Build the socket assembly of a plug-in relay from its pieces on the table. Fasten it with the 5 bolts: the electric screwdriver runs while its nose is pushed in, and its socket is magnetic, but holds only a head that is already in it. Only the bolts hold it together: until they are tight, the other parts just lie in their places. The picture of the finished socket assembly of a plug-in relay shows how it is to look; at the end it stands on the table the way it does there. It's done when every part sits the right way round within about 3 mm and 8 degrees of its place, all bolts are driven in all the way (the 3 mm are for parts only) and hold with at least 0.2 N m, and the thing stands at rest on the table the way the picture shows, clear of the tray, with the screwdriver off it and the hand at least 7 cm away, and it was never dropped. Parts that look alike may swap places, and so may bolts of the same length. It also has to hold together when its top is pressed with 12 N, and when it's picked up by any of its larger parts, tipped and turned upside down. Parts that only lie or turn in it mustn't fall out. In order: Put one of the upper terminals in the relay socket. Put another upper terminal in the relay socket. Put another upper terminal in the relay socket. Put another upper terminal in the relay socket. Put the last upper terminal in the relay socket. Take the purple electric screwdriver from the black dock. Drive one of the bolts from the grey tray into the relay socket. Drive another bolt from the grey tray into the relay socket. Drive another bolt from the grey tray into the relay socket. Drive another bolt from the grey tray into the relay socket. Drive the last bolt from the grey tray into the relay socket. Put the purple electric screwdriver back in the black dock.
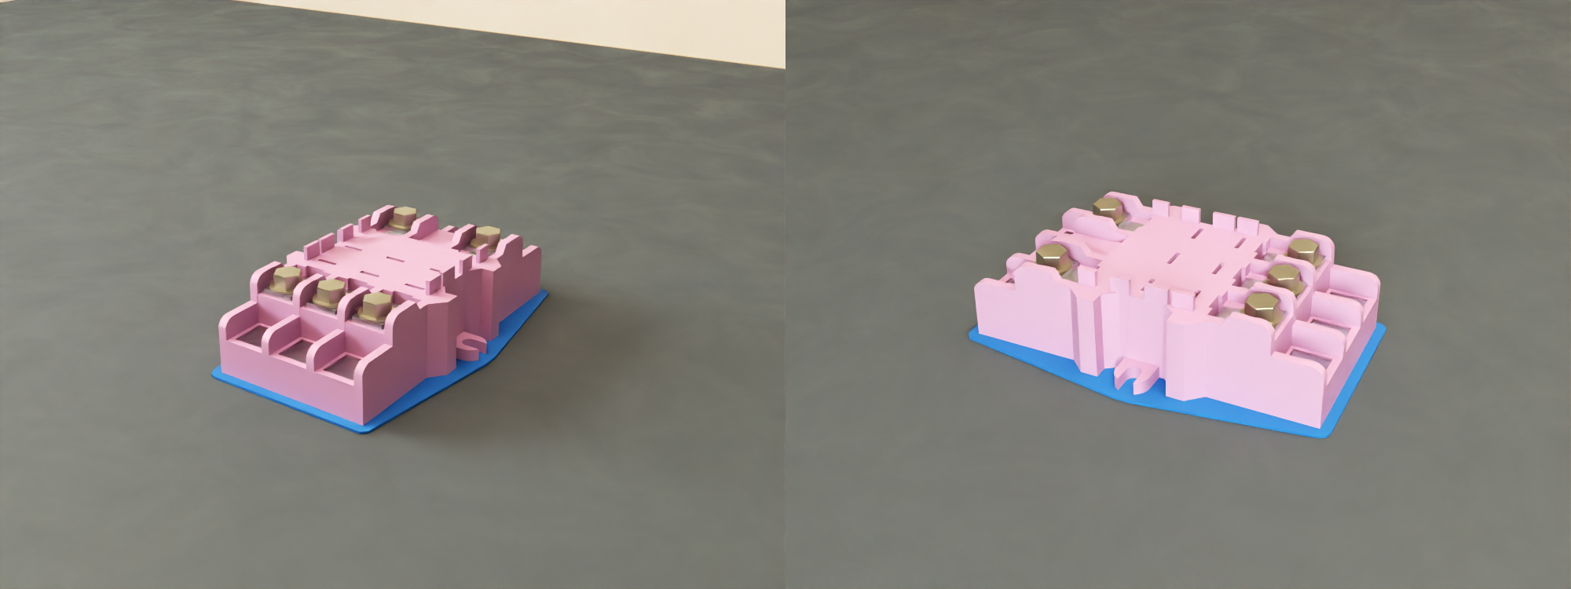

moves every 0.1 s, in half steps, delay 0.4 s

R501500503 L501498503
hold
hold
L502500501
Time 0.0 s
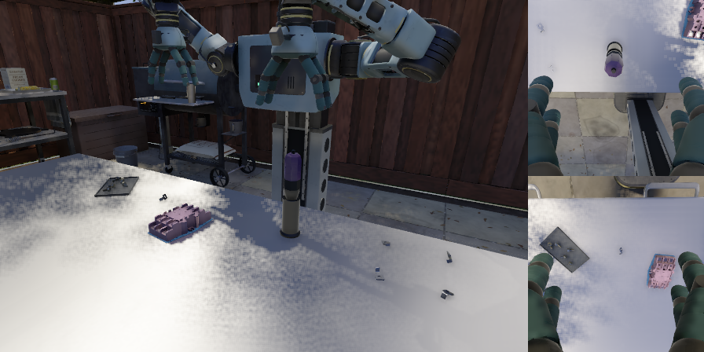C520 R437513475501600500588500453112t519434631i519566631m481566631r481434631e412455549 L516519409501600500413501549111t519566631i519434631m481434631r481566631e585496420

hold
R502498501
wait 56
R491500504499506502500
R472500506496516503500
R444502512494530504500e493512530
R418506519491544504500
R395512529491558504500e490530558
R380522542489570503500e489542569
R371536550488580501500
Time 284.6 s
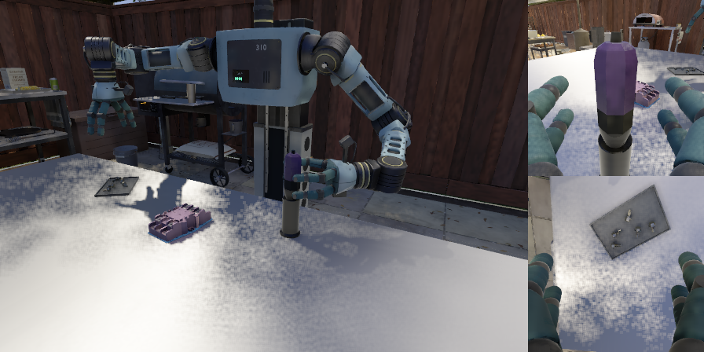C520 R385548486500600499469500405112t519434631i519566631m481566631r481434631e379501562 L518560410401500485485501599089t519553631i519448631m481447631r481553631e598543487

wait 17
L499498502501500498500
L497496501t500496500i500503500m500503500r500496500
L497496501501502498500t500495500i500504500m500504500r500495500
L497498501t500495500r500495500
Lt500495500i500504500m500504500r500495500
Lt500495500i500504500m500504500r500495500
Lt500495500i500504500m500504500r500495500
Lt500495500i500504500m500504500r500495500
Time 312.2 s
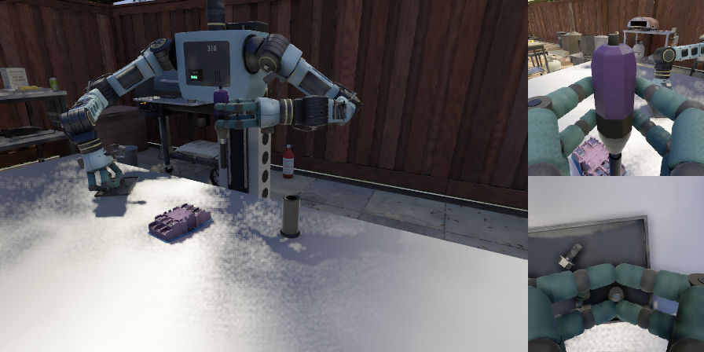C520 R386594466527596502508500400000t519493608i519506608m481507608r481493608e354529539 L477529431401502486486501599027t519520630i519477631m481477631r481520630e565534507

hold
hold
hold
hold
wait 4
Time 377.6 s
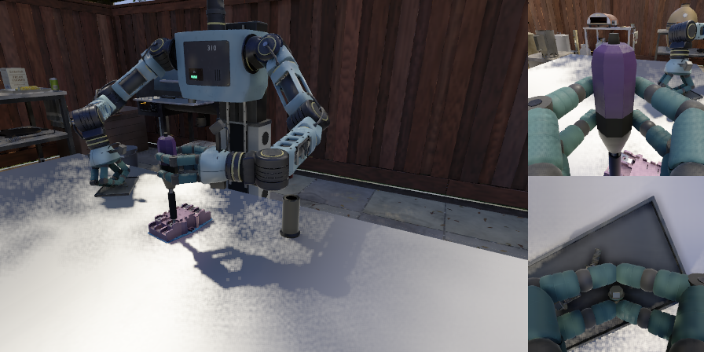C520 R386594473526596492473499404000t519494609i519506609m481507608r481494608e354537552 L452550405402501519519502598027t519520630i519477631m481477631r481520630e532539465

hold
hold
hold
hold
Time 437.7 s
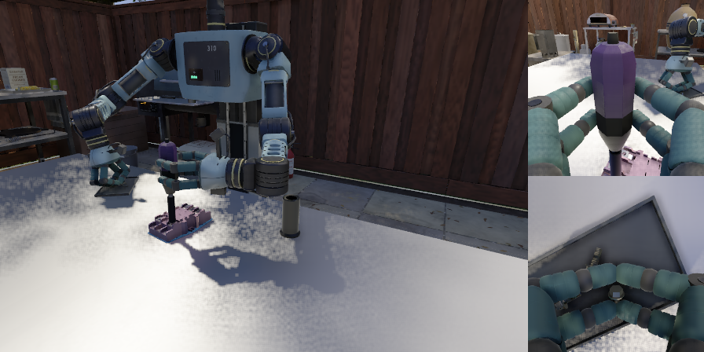C520 R385594473526596492473499404000t519494609i519506609m481507608r481494608e354537552 L452554405402501519519502598027t518520630i519477631m481477631r481520630e510549470

Li501539479m501539478r501461475
Li501539479m501539478r501461475
Li501539479m501539478r501461475
Li501539479m501539478r501461475
Li501539479m501539478r501461475
Li501539479m501539478r501461475
Li501539479m501539478r501461475
Li501539479m501539478r501461475
Li501539479m501539478r501461475
Li501539479m501539478r501461475
Li501539479m501539478r501461475
Li501539479m501539478r501461475
Li501539479m501539478r501461475
Li501539479m501539478r501461475
Li501539479m501539478r501461475
Li501539479m501539478r501461475
Li501539479m501539478r501461475
Li501539479m501539478r501461475
Li501539479m501539478r501461475
Li501539479m501539478r501461475
Li501539479m501539478r501461475
Li501539479m501539478r501461475
Li501539479m501539478r501461475
Li501539479m501539478r501461475
Li501539479m501539478r501461475
Li501539479m501539478r501461475
Li501539479m501539478r501461475
Li501539479m501539478r501461475
Li501539479m501539478r501461475
Li501539479m501539478r501461475
Li501539479m501539478r501461475
Li501539479m501539478r501461475
Li501539479m501539478r501461475
Li501539479m501539478r501461475
Li501539479m501539478r501461475
Li501539479m501539478r501461475
Li501539479m501539478r501461475
Li501539479m501539478r501461475
Li501539479m501539478r501461475
Li501539479m501539478r501461475
Li501539479m501539478r501461475
Li501539479m501539478r501461475
Li501539479m501539478r501461475
Li501539479m501539478r501461475
Li501539479m501539478r501461475
Li501539479m501539478
Li501539479m501539478
Li501539479m501539478
Li501539479
Li501539479
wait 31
L501506503
L501504503
L498502504
L496498507
L495496509
L496490507t500476490
L497486505
L496482503
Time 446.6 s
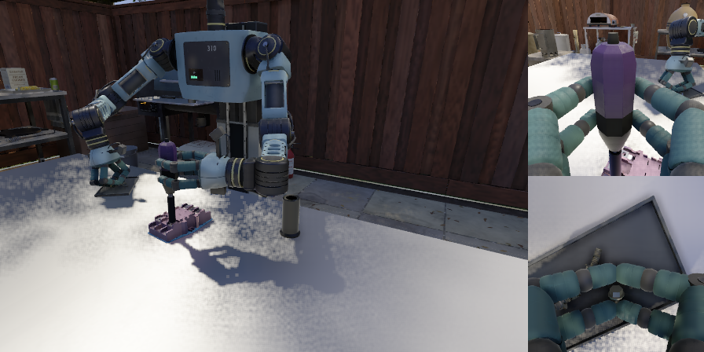C520 R385594473526596492473499404000t519494609i519506609m481507608r481494608e354537552 L452553405402501518518501598027t518520630i519477631m481477631r481520630e510550470

L496478503r500462476
hold
L500490504
hold
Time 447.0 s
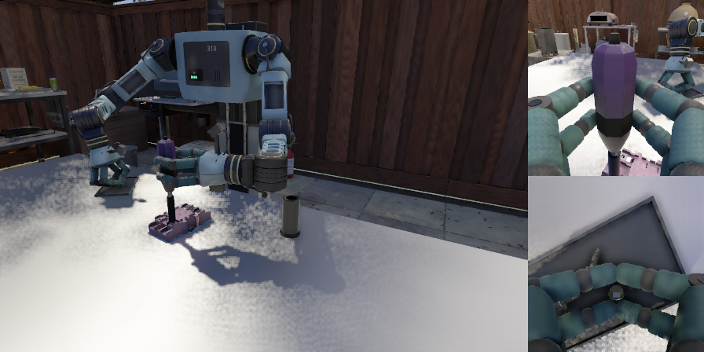C520 R386594473526596492473499404000t519494609i519506609m481506608r481494608e354537552 L452552406402502518518501598027t518520630i519477631m481477631r481520630e510550471

hold
hold
hold
hold
hold
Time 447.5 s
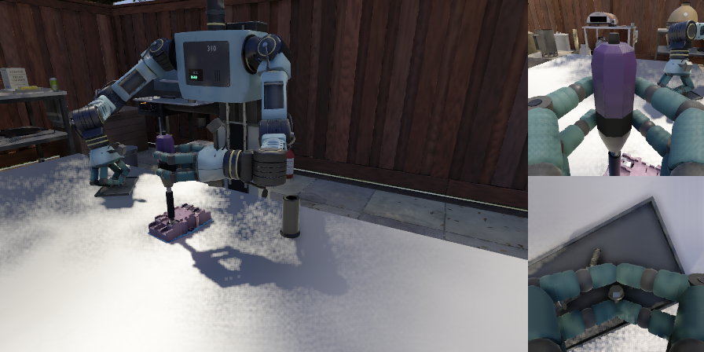C520 R386594473526596492473499404000t519494609i519506609m481507608r481494608e354537552 L451550406402502519519502598027t518520630i519477631m481477631r481520630e510550471

hold
hold
hold
hold
hold
hold
hold
hold
Lm500539477
hold
hold
hold
hold
hold
hold
hold
hold
hold
hold
hold
hold
hold
hold
hold
hold
hold
hold
hold
hold
hold
hold
hold
hold
hold
hold
hold
hold
hold
hold
Li499539479
Li499539479
Li499539479
Li499539479r499462477
Li499539479r499462477
Li499539479r499462477
Li499539479r499462477
Li499539479r499462477
Li499539479r499462477
Li499539479r499462477
Li499539479r499462477
Li499539479r499462477
Li499539479r499462477
Li499539479m499539477r499462477
Li499539479m499539477r499462477
Li499539479m499539477r499462477
Li499539479m499539477r499462477
Li499539479m499539477r499462477
Li499539479m499539477r499462477
Li499539479m499539477r499462477
Li499539479m499539477r499462477
Li499539479m499539477r499462477
Li499539479m499539477r499462477
Li499539479m499539477r499462477
Li499539479m499539477r499462477
Li499539479m499539477r499462477
Li499539479m499539477r499462477
Li499539479m499539477r499462477
Li499539479m499539477r499462477
Li499539479m499539477r499462477
Lt501476490i499539479m499539477r499462477
Li499539479m499539477r499462477
Li499539479m499539477r499462477
Lt500476490i499539479m499539477r499462477
Li499539479m499539478r499462477
Li499539479m499539478r499462477
Li499539479m499539477r499462477
Li499539479m499539477r499462477
Li499539479m499539477r499462477
Li499539479m499539477r499462477
Li499539479m499539477r499462477
Li499539479m499539477r499462477
Li499539479m499539477r499462477
Li499539479m499539477r499462477
Li499539479m499539477r499462477
Li499539479m499539477r499462477
Li499539479m499539477r499462477
Li499539479m499539477r499462477
Li499539479m499539477r499462477
Li499539479m499539477r499462477
Li499539479m499539477r499462477
Li499539479m499539477r499462477
Li499539479m499539477r499462477
Li499539479m499539477r499462477
Li499539479m499539477r499462477
Li499539479m499539477r499462477
Li499539479m499539477r499462477
Li499539479m499539477r499462477
Lm499539477r499462477
Lm499539477r499462477
Lm499539477r499462477
Lm499539477r499462477
Lm499539477r499462477
Lm499539477r499462477
Lm499539477r499462477
Lm499539477r499462477
Lm499539477
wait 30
Lr500462478
hold
hold
hold
hold
hold
hold
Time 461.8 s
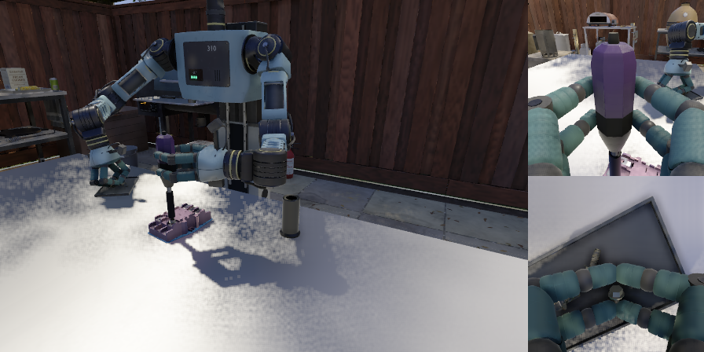C520 R386594473526596492473499404000t519494609i519506609m481507608r481494608e354537552 L451550406402502519519502598027t519520630i519477631m481477631r481520630e510550471

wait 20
L499500502
L499502502t499476489
L499504502498500499500
L498504504
L498502504499500497500
hold
hold
hold
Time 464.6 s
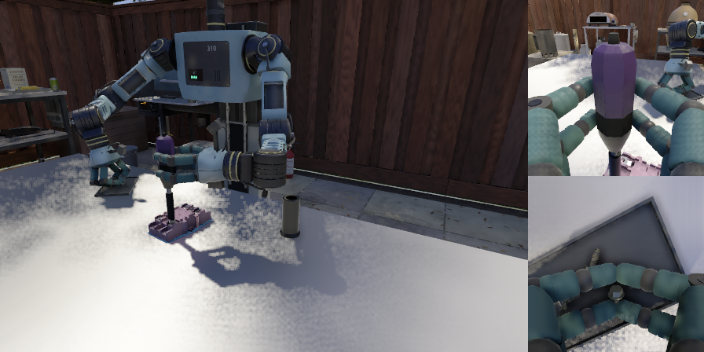C520 R386594473526596492473499404000t519494609i519506609m481507608r481494608e354537552 L451550406402502519519502598027t518520630i519477631m481477631r481520630e509550471

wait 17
Li500539478
hold
hold
hold
hold
hold
hold
hold
hold
hold
Lt501476489
hold
hold
hold
hold
hold
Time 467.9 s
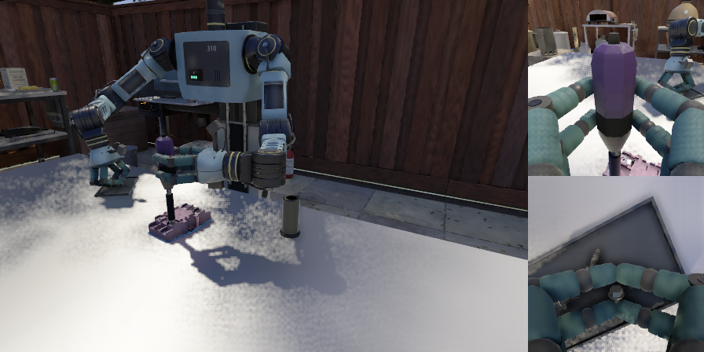C520 R386594473526596492473499404000t519494609i519506609m481507608r481494608e354537552 L451551406402503519519502598027t518520630i519477631m481477631r481520630e510550471

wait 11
L502498501
L504500502
L504502502
L501504503t499476490
L501506503
L499508502
L501510503
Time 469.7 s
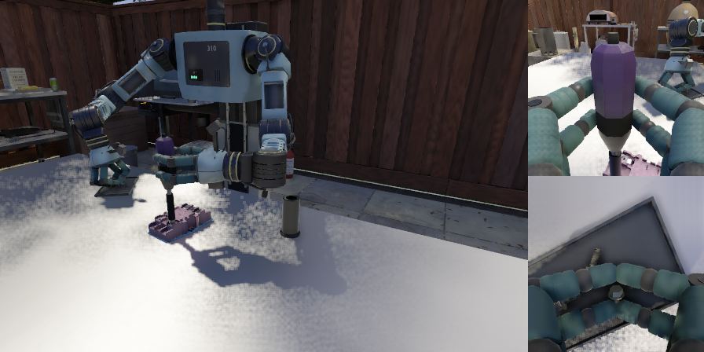C520 R386594473526596492473499404000t519494609i519506609m481507608r481494608e354537552 L451551406402503519519502598027t519520630i519477631m481477631r481520630e510550471

hold
hold
Lt500475489i500539479
hold
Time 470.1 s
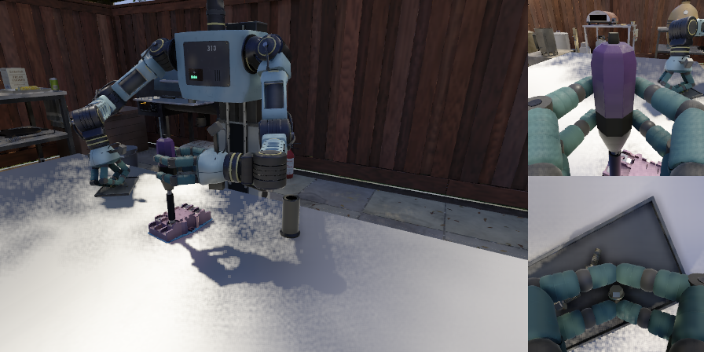C520 R386594473526596492473499404000t519494609i519506609m481507608r481494608e354537552 L451552406402503519519502598027t519520630i519477631m481477631r481520630e510550471

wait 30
Li499539479
Li499539479m499539477r499462478
Li499539479m499539477r499462478
Li499539479m499539477r499462478
Li499539479m499539477r499462478
Li499539479m499539477r499462478
Li499539479m499539477r499462478
Li499539479m499539477r499462478
Li499539479m499539477r499462478
Li499539479m499539477r499462478
Li499539479m499539477r499462478
L501502503i499539479m499539477r499462478
L501506503i499539479m499539477r499462478
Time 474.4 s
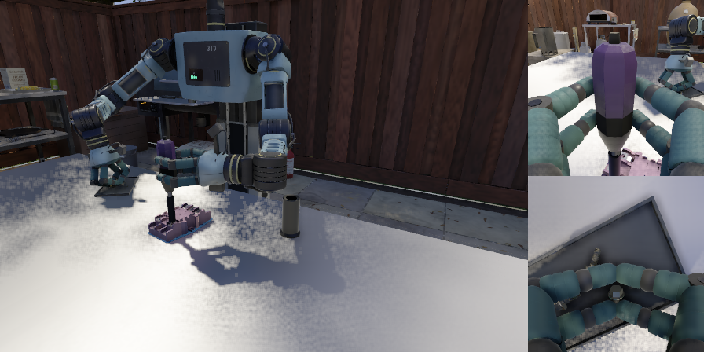C520 R386594473526596492473499404000t519494609i519506609m481507608r481494608e354537552 L451553406402503519519502598027t518520630i519477631m481477631r481520630e510550471

L501510503i499539479m499539477r499462478
L499508502i499539479m499539477r499462478
L499504502i499538479m499539477r499462478
Li499538479m499539478r499462477
L501504503m499539478r499462478
L501506503i499538480m499539478r499462478
Li499538480m499539478r499462478
